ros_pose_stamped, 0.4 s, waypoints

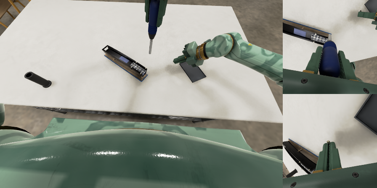R 540 -167 65, 27 58 -77, -25 -73 -64, 2. L 511 -15 287, 0 0 -100, -50 -86 0, 32. Base. Camera 164 3 490, 36 2 -93, 7 -100 0
right_pose: {position: {x: 0.5399, y: -0.1674, z: 0.0655}, orientation: {x: -0.926, y: 0.168, z: -0.089, w: 0.327}}
right_gripper: {position: 0.0017}
left_pose: {position: {x: 0.5113, y: -0.0155, z: 0.2872}, orientation: {x: -0.966, y: 0.260, z: -0.001, w: 0.000}}
left_gripper: {position: 0.0324}
base: {forward: 0.0000, left: 0.0000, turn_left: 0.000}

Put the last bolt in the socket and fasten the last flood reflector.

right_pose: {position: {x: 0.5222, y: -0.1208, z: 0.0863}, orientation: {x: -0.852, y: -0.134, z: -0.285, w: 0.419}}
right_gripper: {position: 0.0000}
left_pose: {position: {x: 0.5114, y: -0.0151, z: 0.2883}, orientation: {x: -0.966, y: 0.260, z: -0.001, w: 0.001}}
left_gripper: {position: 0.0005}
